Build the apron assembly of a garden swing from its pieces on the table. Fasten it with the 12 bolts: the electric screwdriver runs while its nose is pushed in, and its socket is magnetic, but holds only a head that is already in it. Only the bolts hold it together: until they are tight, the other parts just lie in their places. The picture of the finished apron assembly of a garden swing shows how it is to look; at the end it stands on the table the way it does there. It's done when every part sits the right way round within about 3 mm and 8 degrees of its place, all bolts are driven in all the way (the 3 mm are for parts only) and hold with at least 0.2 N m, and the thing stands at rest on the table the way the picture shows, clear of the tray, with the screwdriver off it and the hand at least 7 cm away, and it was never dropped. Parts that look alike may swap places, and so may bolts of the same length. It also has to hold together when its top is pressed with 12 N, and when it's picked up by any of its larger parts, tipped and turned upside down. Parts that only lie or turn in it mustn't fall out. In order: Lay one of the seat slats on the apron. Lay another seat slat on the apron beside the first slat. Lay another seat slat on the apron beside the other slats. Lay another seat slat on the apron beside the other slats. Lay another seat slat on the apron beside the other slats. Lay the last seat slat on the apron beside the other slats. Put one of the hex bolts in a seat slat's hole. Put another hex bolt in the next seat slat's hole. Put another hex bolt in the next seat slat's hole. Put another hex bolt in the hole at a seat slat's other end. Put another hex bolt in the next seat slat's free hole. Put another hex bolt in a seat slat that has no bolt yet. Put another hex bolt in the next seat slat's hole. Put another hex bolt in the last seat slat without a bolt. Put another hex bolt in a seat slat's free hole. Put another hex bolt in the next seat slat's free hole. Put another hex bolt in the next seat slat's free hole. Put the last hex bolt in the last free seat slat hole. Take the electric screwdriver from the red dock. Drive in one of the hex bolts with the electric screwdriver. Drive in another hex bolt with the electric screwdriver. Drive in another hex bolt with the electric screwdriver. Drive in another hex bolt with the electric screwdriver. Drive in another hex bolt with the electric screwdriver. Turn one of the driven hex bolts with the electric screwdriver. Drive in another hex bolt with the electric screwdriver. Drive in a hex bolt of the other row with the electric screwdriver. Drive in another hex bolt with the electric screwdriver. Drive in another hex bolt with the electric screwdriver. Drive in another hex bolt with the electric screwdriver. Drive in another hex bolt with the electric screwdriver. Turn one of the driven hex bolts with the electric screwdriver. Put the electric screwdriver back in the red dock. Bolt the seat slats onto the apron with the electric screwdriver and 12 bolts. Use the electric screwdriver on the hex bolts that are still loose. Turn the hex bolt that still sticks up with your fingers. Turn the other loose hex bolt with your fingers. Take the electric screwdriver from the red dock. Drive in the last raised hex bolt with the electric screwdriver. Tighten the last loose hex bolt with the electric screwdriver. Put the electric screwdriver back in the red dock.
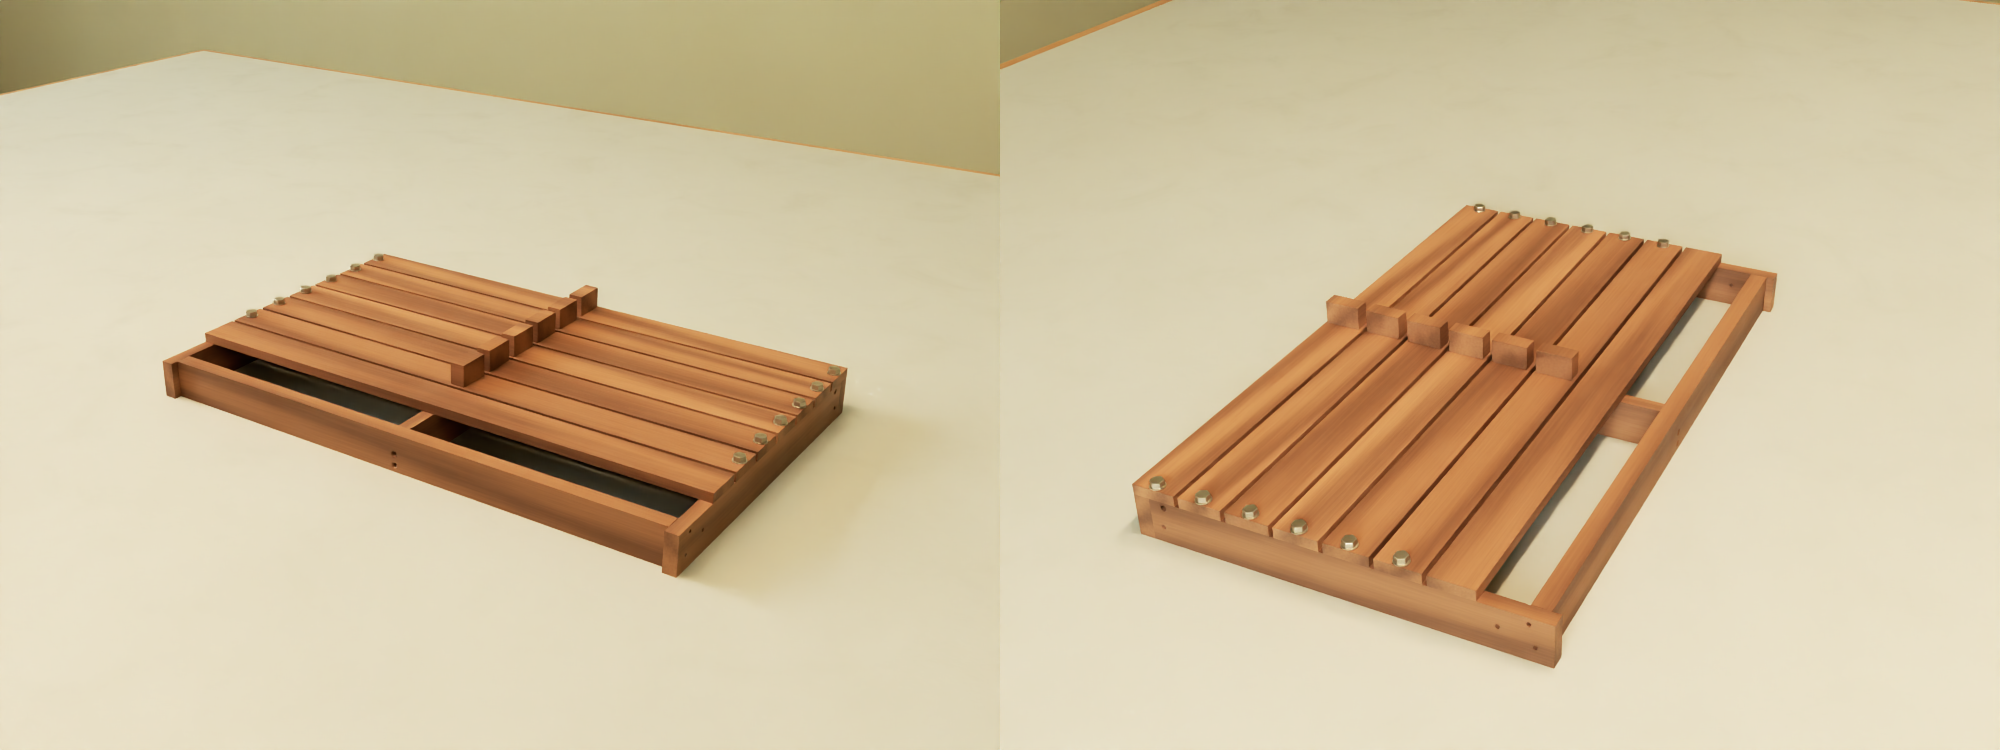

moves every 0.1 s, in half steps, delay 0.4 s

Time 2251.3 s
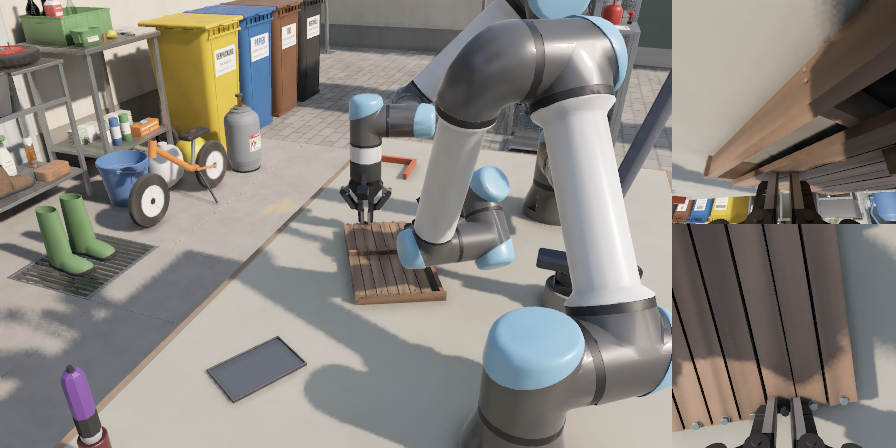C528 R516663564501600501401501512010 L541662545454568557422500438008

hold
hold
hold
hold
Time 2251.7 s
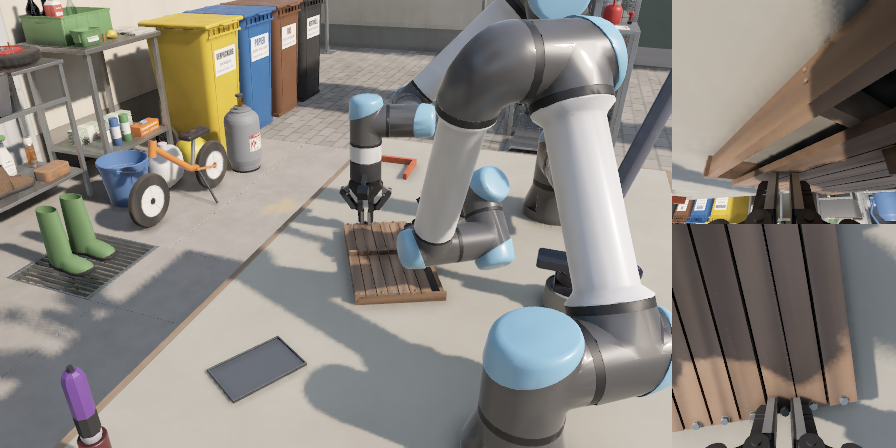C528 R516663564501600501401501512010 L541662545454568557422500438008

hold
hold
hold
hold
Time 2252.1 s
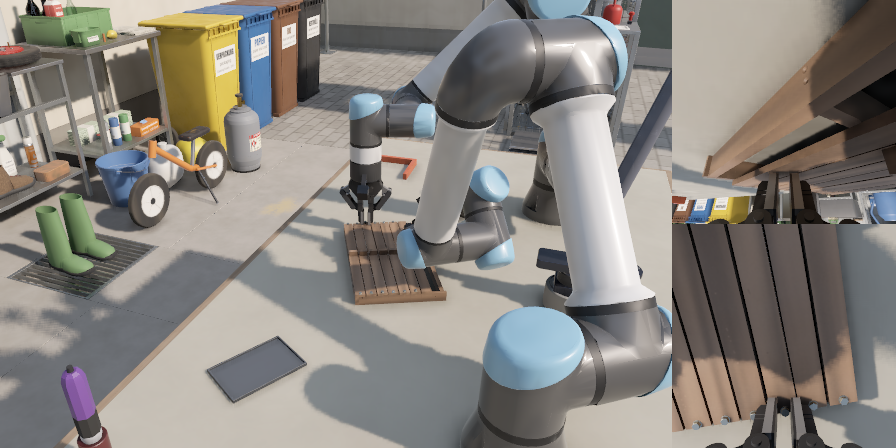C528 R516663564501600501401501512010 L541662545454568557422500438008

hold
hold
hold
hold
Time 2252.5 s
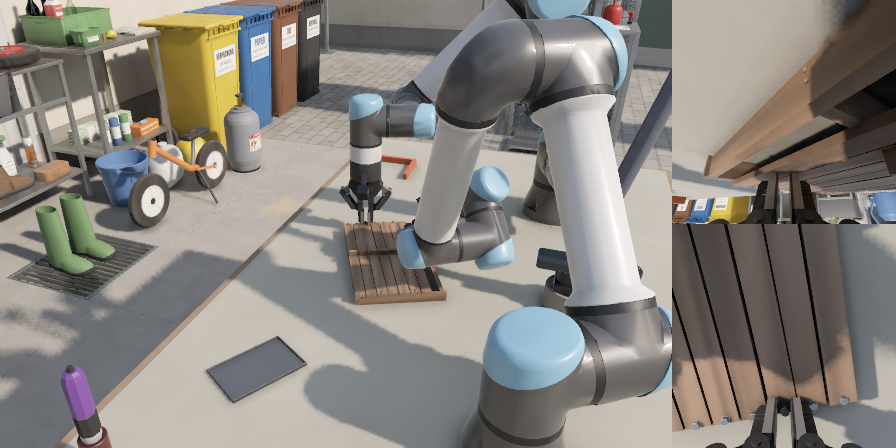C528 R516663564501600501401501512010 L541662545454568557422500438008

hold
hold
hold
hold
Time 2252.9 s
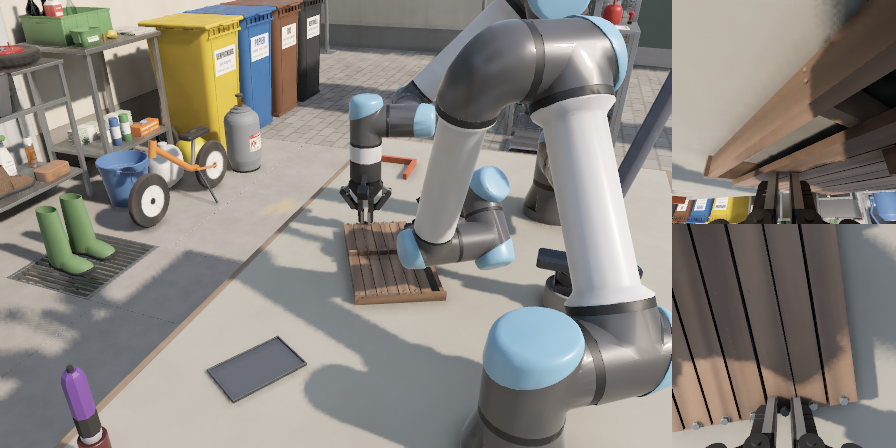C528 R516663564501600501401501512010 L541662545454568557422500438008

hold
hold
hold
hold
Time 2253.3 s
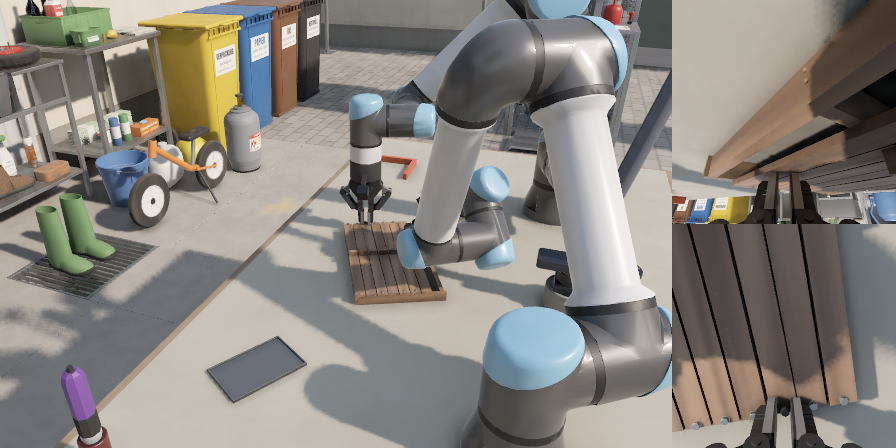C528 R516663564501600501401501512010 L541662545454568557422500438008

hold
hold
hold
hold
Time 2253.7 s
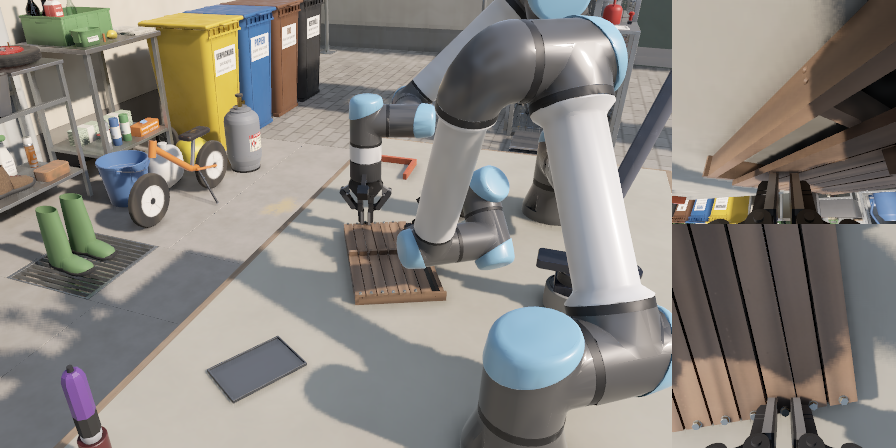C528 R516663564501600501401501512010 L541662545454568557422500438008

hold
hold
hold
hold
